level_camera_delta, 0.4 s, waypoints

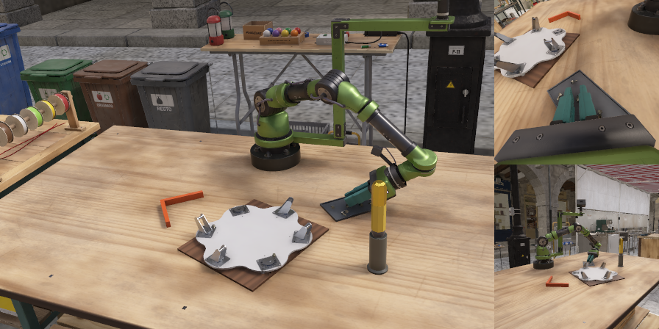R 214 752 1210, -84 51 16, 19 0 98, 14. Camera 783, -5 45 89, 100 10 0

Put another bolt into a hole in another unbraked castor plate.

R501510497500501500500
